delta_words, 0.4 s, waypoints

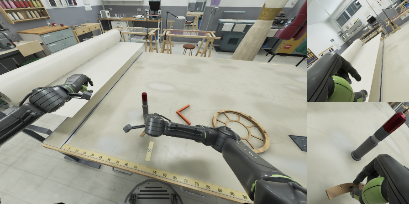R -28 515 302, -1 100 1, -15 -1 99, 0, tips 15 38 124, 16 57 125, 6 44 67, -10 41 59, -21 41 54. L -325 327 430, -3 82 57, 4 57 -82, 10, tips 15 -29 124, 15 -64 125, 7 -44 74, -10 -40 66, -22 -39 59. Base. Head 0 45. Camera 1364, 0 71 71, 100 0 0

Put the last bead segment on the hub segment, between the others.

R right 150 up 3 away 47 tipaway 1 cw 12 tipleft 1t501504499i501495499m500500500r500500500l500500500 L right 1 open 1t500500500i500499500m500500500r500501500l500500500 B500500500
